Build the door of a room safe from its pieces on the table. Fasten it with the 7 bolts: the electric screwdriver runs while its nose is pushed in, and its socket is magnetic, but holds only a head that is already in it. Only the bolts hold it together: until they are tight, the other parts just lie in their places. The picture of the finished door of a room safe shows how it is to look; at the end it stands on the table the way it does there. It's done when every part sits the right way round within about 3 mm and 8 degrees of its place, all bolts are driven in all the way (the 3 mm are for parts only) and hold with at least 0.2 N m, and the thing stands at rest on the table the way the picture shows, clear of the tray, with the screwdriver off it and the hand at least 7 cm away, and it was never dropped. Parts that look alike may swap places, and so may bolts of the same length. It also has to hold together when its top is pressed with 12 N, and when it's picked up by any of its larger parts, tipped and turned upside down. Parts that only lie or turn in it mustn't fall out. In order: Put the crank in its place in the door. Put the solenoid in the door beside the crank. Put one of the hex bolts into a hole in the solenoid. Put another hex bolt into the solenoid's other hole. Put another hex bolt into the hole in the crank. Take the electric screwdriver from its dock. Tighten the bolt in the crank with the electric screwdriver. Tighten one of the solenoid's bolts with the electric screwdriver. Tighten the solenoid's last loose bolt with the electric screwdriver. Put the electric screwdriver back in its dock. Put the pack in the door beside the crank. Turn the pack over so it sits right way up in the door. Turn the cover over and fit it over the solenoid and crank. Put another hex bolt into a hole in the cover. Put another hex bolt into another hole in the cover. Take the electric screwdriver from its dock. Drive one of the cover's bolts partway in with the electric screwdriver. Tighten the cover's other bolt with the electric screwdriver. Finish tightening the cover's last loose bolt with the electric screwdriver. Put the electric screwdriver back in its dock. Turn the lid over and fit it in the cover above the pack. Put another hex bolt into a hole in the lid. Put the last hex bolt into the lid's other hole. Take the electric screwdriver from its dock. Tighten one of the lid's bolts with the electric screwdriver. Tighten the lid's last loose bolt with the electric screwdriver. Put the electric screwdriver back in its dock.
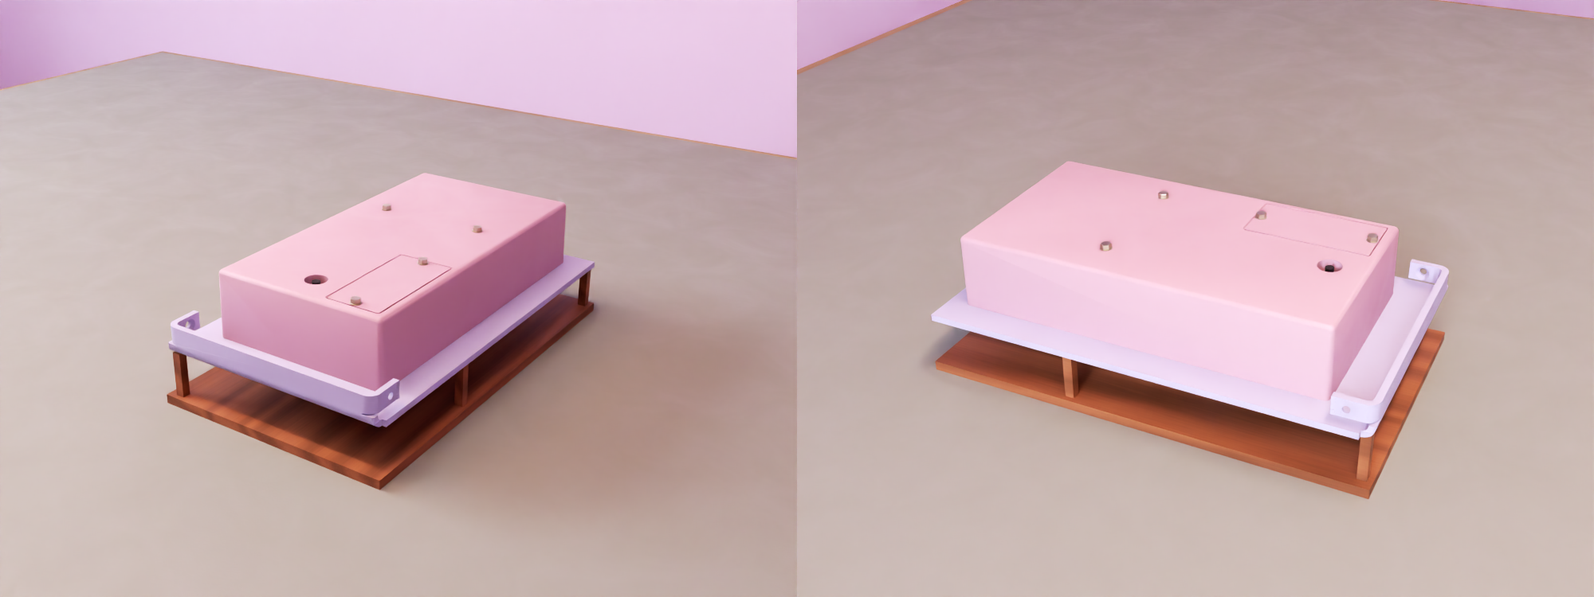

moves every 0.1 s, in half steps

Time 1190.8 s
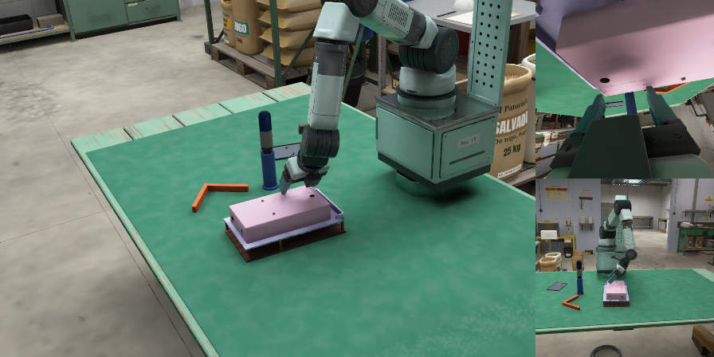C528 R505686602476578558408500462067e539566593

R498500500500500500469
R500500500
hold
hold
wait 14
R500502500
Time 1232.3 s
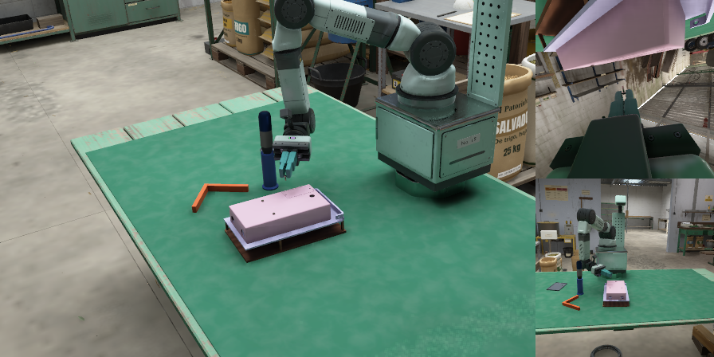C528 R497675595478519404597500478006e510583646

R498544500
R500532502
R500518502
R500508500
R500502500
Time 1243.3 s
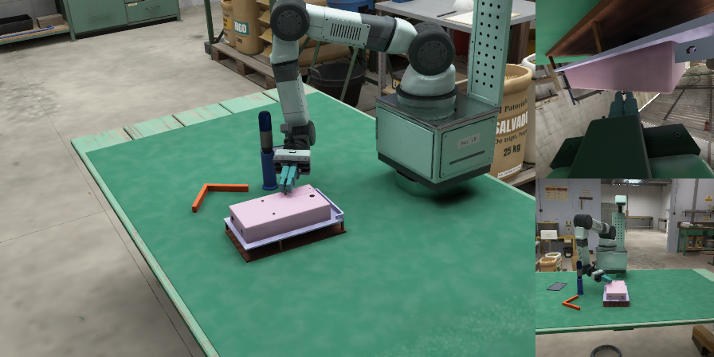C528 R497684595478521405597501478006e507590651

R500502500
R500502500
hold
R500502500
R500502500
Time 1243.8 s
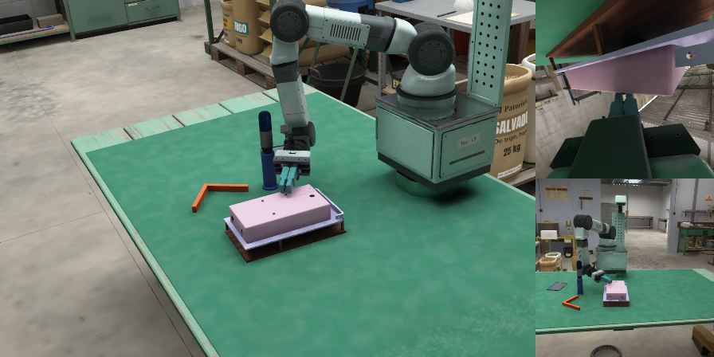C528 R497685595478521405597501478006e507591651

R500502500
R500502500
R500504500
hold
R500502500
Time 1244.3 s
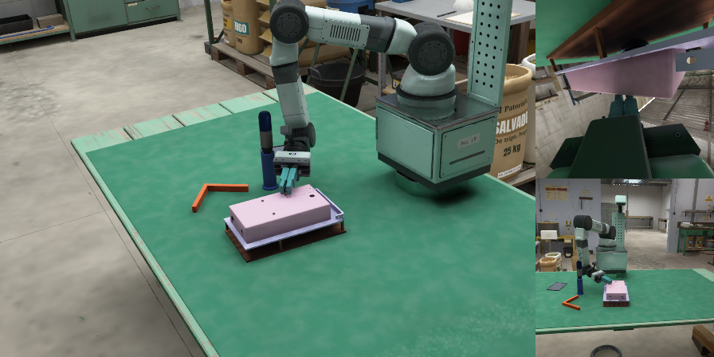C528 R497686595478521405597501478006e507592651

R500502500
hold
R500502500
R500504500
hold
hold
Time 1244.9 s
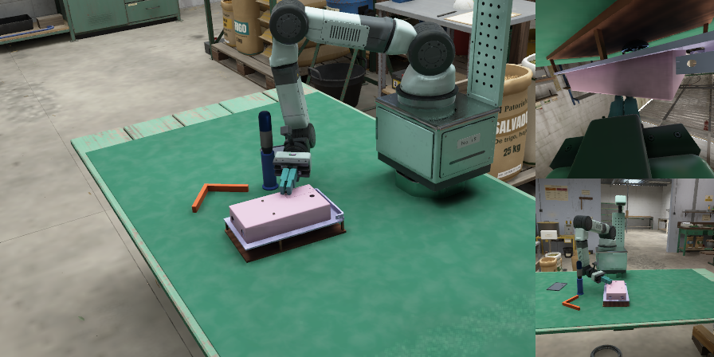C528 R497686595478520405597501478006e507592651

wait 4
R500502500
hold
hold
Re507504576
hold
hold
R500502500
hold
hold
R500502500502500500514
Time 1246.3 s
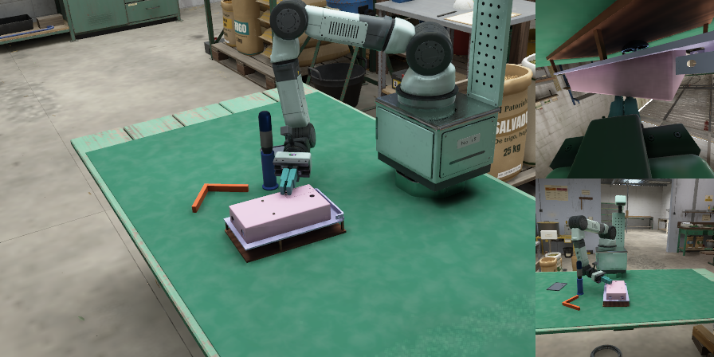C528 R497686595478520405597501478006e508593660

R500502500502500500508
hold
hold
hold
hold
hold
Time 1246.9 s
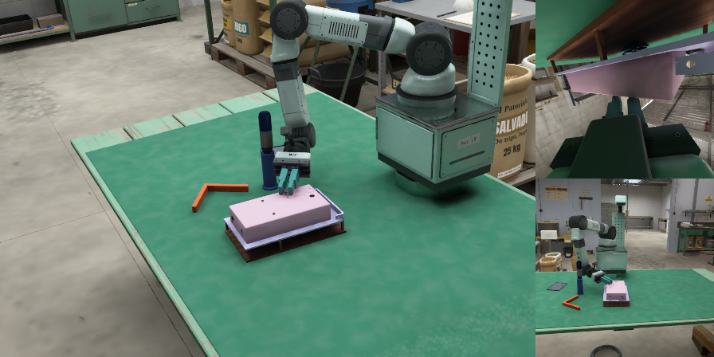C528 R497686595478521405597501478014e508593660

hold
hold
hold
hold
hold
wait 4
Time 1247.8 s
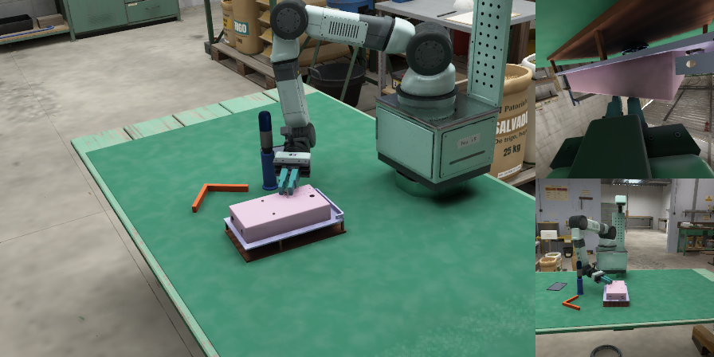C528 R497686595478521405597501478014e508593660

hold
hold
hold
hold
hold
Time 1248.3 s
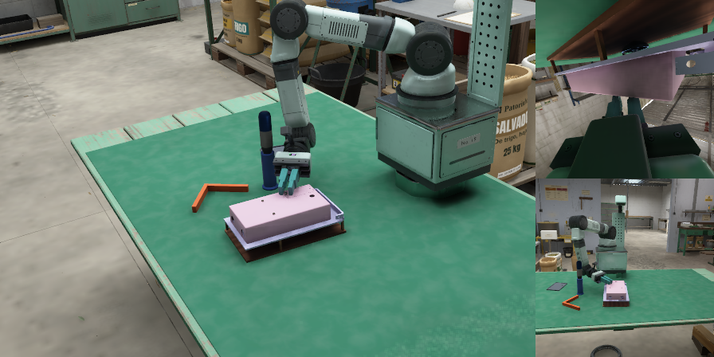C528 R497686595478521405597501478014e508593660

hold
hold
hold
hold
hold
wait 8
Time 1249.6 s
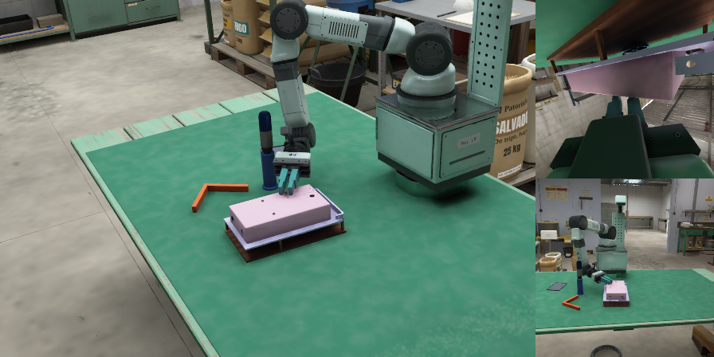C528 R497686595478521405597501478014e508593660

hold
hold
hold
hold
hold
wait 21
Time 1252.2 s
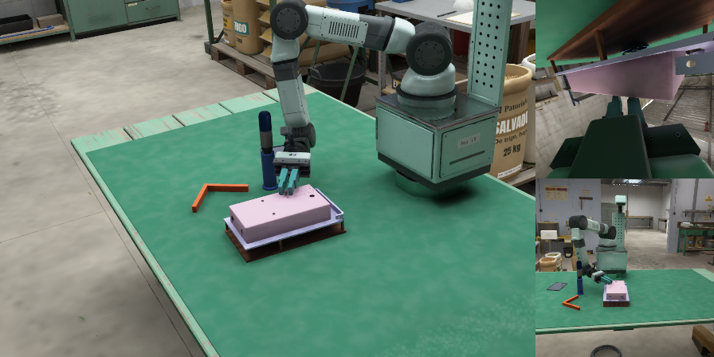C528 R497686595478521405597501478014e508593660

hold
hold
hold
hold
hold
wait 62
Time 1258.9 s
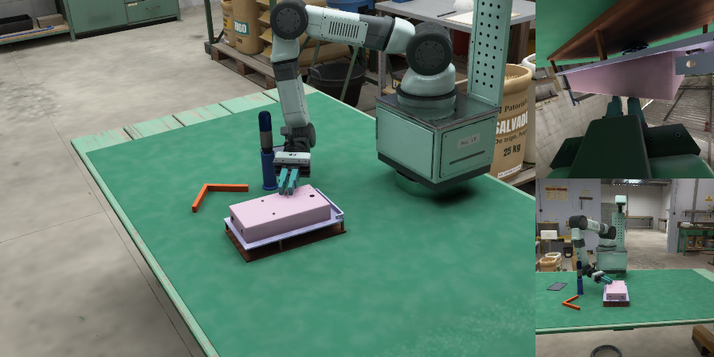C528 R497686595478521405597501478014e508593660

R500492500
R500474502
R500454502
R498436502
R498420502500500500510
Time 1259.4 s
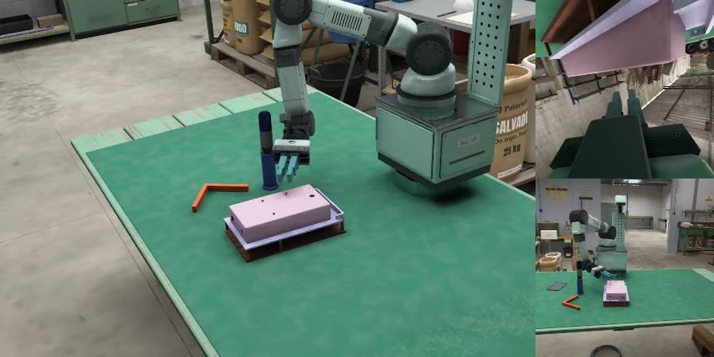C528 R497675596478521405597501477014e510583660

R501406506
R503402508
R502396510500498500500
R503400516504490499500
R505412526508480499500
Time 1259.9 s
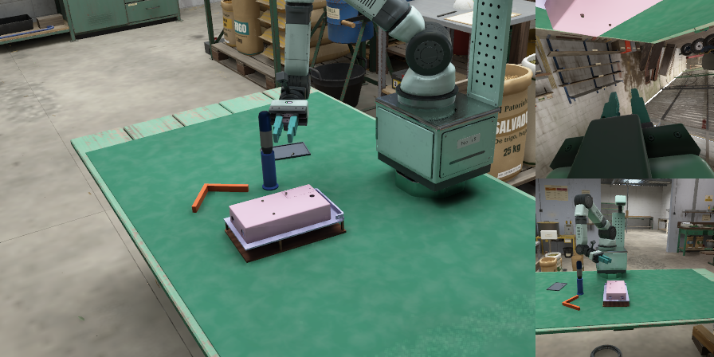C528 R498648599482524404598501482024e525557659

R502430536512470498500
R504448548516462499500
R507460560520456500500
R508464570523450502500
R508466578525446506500
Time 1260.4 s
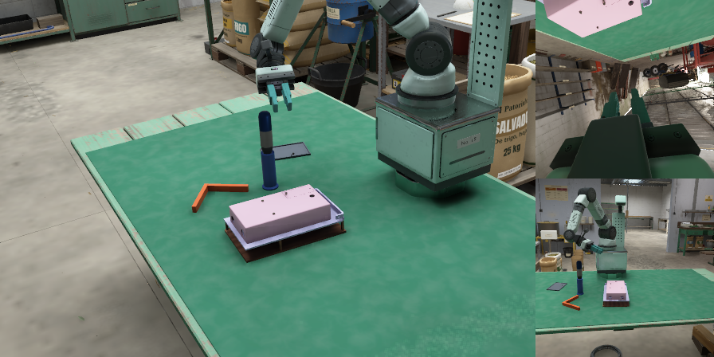C528 R499635614519541411598501521024e536546658

R506468580526444508500
R505470582524442510500
R505476582525442514500
R507484582526440518500
R508496578524442520500
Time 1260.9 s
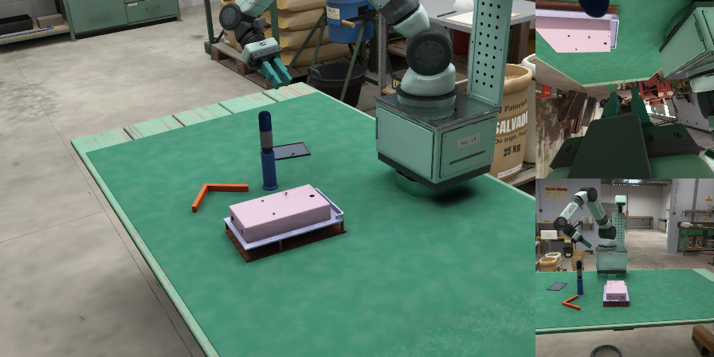C528 R501629637551564443574501567024e537545656

R506504580523442524500
R507506582521444527500
R505506582517444529500
R502508581514442532500
R500510579512444532500
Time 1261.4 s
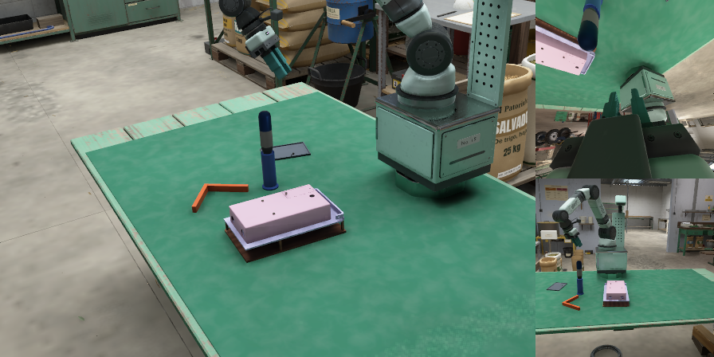C528 R502630658549585482531502595024e542541655

R500514579508444533500
R502524579506442532500
R506534578501440530500
R508542578499440529500
R509544576495440529500
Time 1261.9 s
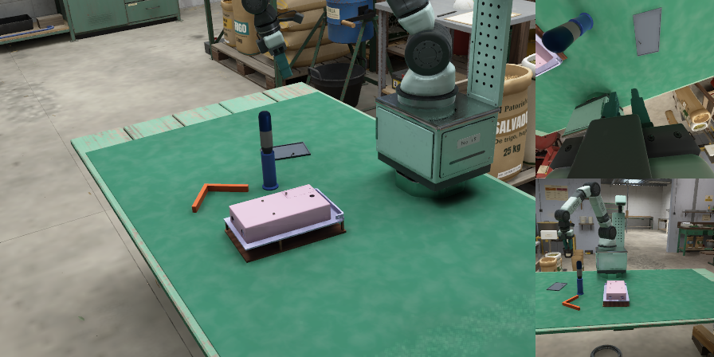C528 R503638680526597505478501597024e552535657

R508542570493444528500
R508540566492448524500
R507542562489452520500
R506548556489456518500
R506562546491464516500
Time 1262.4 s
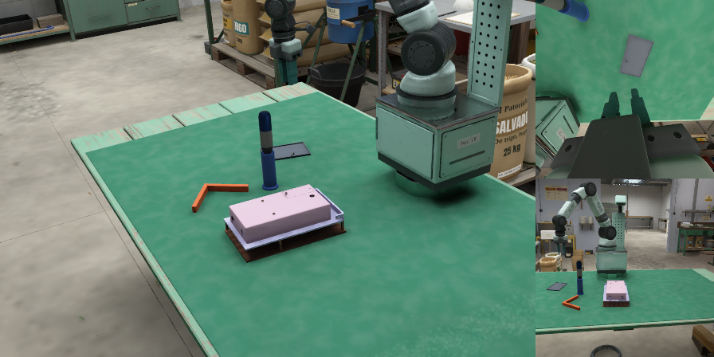C528 R505651697504600502437501578024e556535668

R508582531494474509500
R505596517495484505500
R503604508
R500602500500498502500
R498600498
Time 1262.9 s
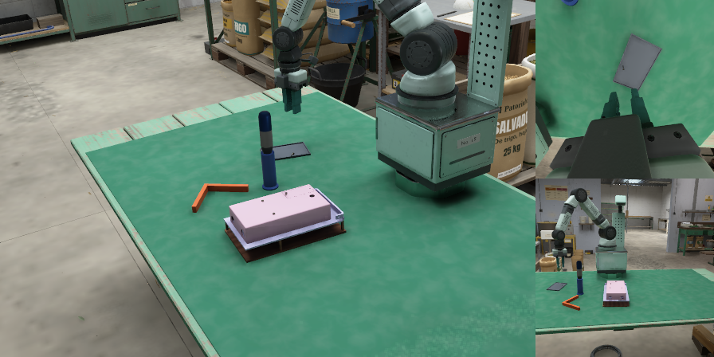C528 R506677700500600499429500571024e545547680

R498596500
R500584500
R502570500
R502556500
R500542502
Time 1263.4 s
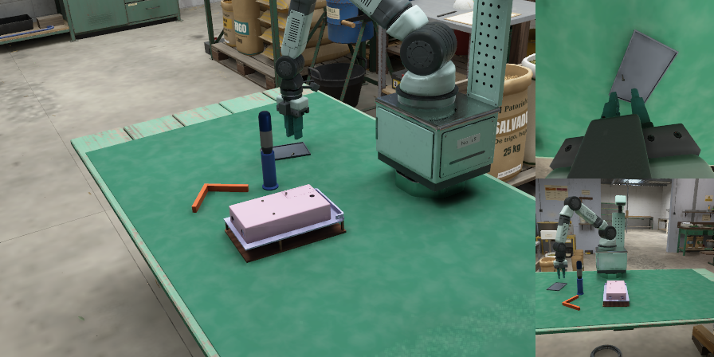C528 R506696700500600500430500571024e534561686

R500532502
R500520500
hold
hold
R500500500
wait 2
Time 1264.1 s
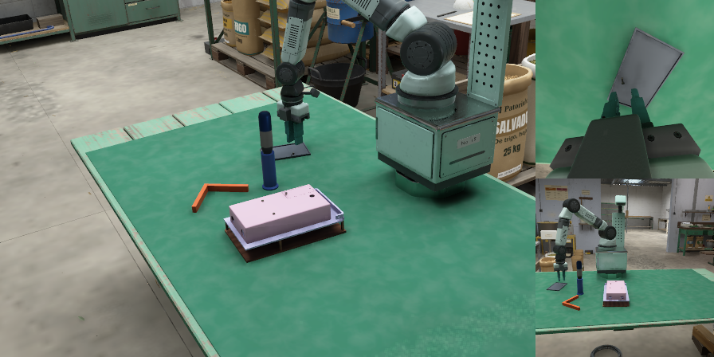C528 R506700700500600500430500571024e531565688

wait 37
R500500500500500500487
R500502500500494500500
R498504500500486500500
R498510500500476500500
R500518500500472500500
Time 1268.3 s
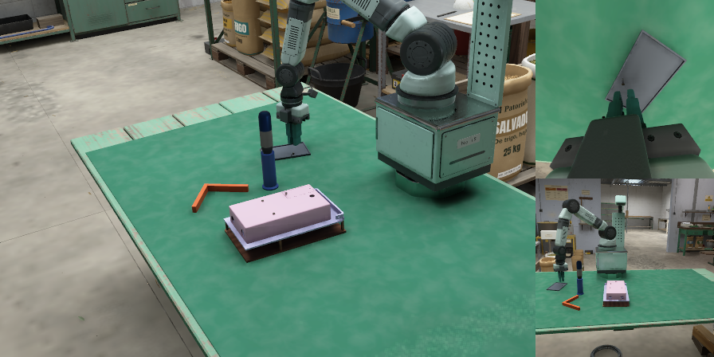C528 R506702700500600500421500561011e531566688

R502530500500478500500
R500538500
R500534500
R500522500500500500500
R500512500
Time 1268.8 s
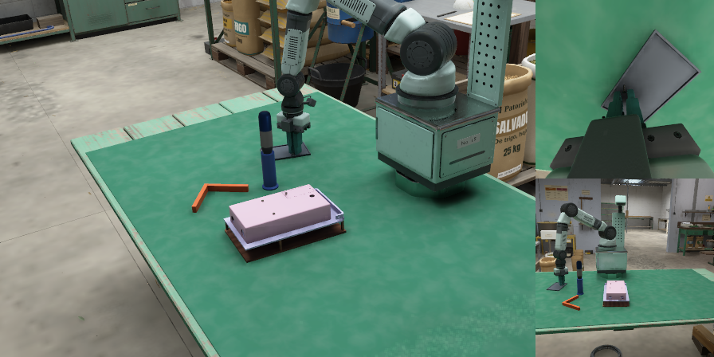C528 R506709700500600500417500555011e528572690

hold
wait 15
R500500500500500500489
hold
hold
hold
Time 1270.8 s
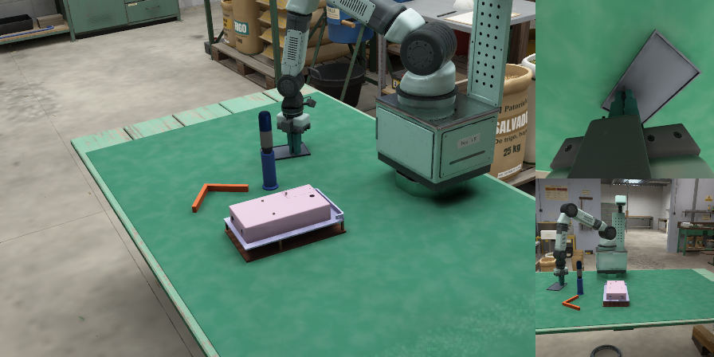C528 R506710700500600500417500555006e528573691

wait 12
R500492502
R500482502
R501484504
R501500508
R503512506
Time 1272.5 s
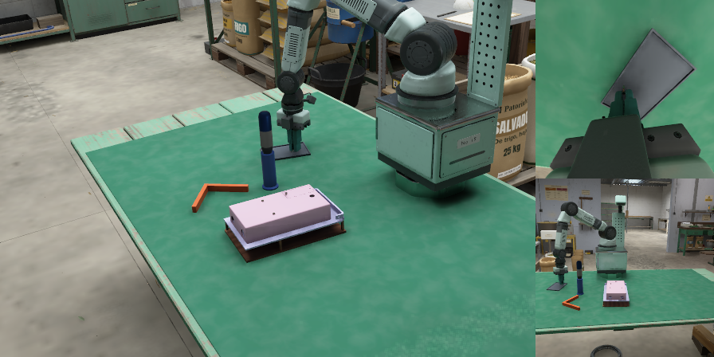C528 R506707701500600500417500555006e529571691

R502514502
R500510502
R498504500
hold
R500500500
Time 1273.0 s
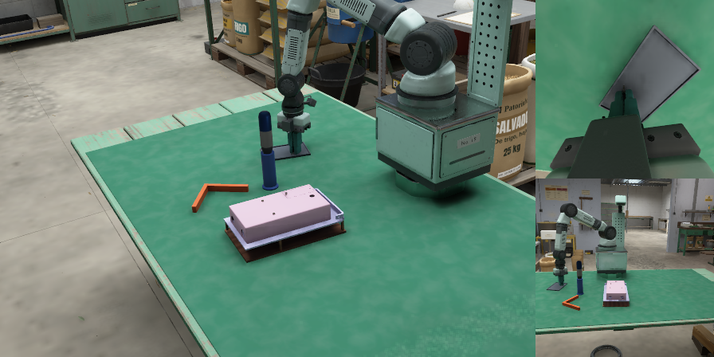C528 R506709701500600500417500555006e528573691

hold
hold
R500500500500500500514
R500500500500500500505
hold
hold
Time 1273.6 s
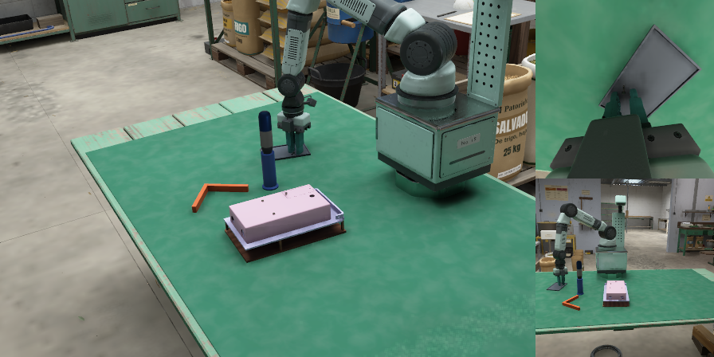C528 R506710701500600500417500555019e528573692

hold
hold
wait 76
R500496500
R500484500500496500500
R500478500500490500500
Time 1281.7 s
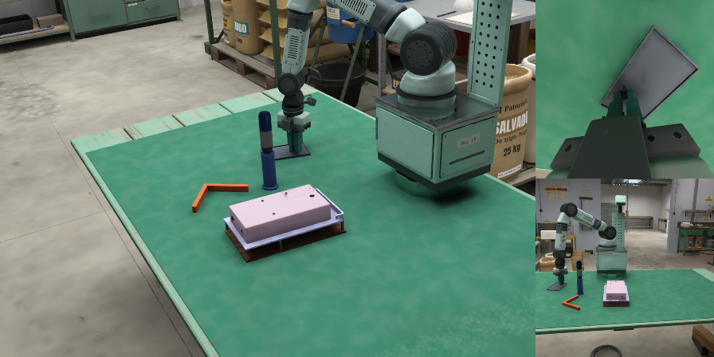C528 R506708701500600500416500555011e529572691

R498482500500480500500
R498490498500472500500
R495494497500468500500
R498494498500464500500
R498494498500464500500
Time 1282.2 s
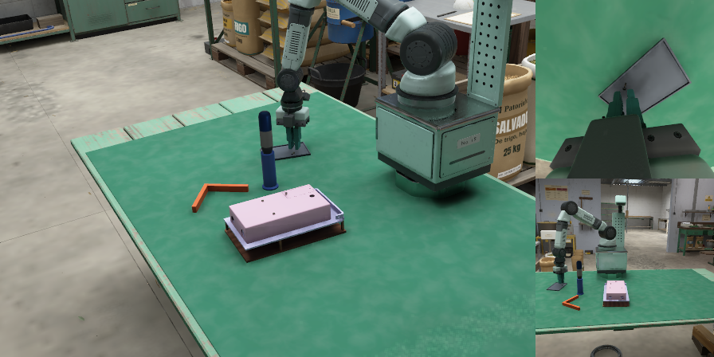C528 R506705701500600500405500531011e531569692

R498496498500464500500
R496496499500464500500
R496494499500464500500
R495494497500462500500
R498496498500462500500
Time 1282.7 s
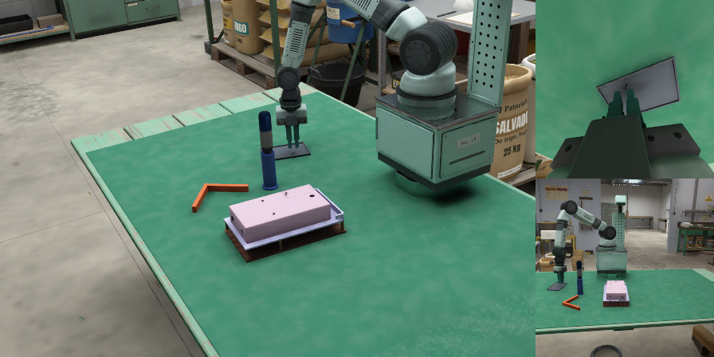C528 R505704700500600500400500497011e533569694

R498496498500464500500
R498494498500464500500
R498494498500464500500
R498496498500464500500
R496496499500464500500
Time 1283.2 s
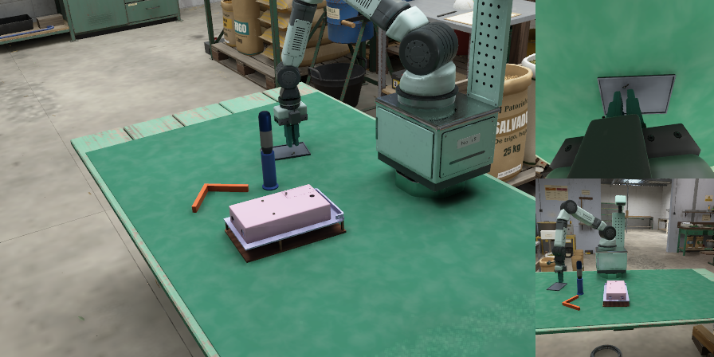C528 R504702700500600500407500463011e535568696

R495496497500464500500
R497496496500464500500
R497496496500464500500
R496496499500464500500
R496496501500466500500
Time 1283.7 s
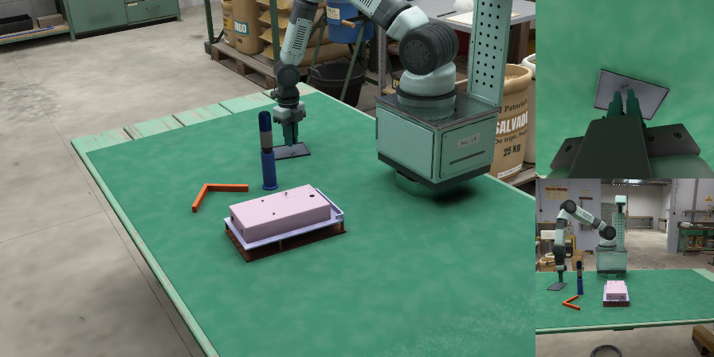C528 R503701699500600501425501434011e537568698

R498496498500470500500
R498496498498474500500
R498496498498478500500
R498498500500482500513
R498498498500488500500
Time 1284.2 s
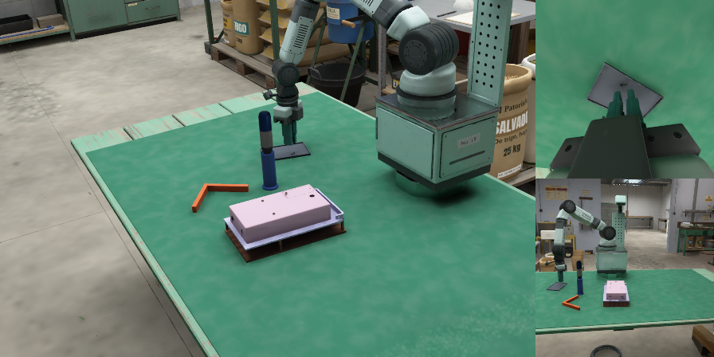C528 R502700699500600500442500418013e539569701

R498498500500492500500
hold
hold
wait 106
R500498500
R500484498
